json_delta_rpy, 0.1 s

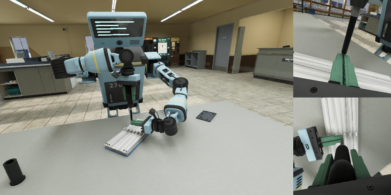R 467 0 235, 2 -1 -100, -59 -81 0, 34. L 473 8 91, -63 -77 -10, -77 64 0, 2. Base. Camera 1173 -84 474, -92 23 -32, 25 97 -4

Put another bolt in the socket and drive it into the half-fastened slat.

{"right": {"position": {"x": -0.2, "y": -0.3, "z": -0.5}, "grip": 0.00}, "left": {"grip": 0.00}}
